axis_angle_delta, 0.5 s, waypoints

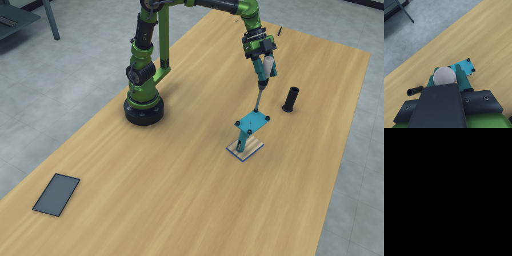R 453 105 1079, 58 -31 -76, -50 -87 -2, 37. Camera 613 -773 1724, -30 61 -74, 87 48 4

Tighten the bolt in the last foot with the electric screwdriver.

position: 0.0 0.0 -0.7; rotation: -0.15 0.96 -0.26 0.3; gripper: 2.7
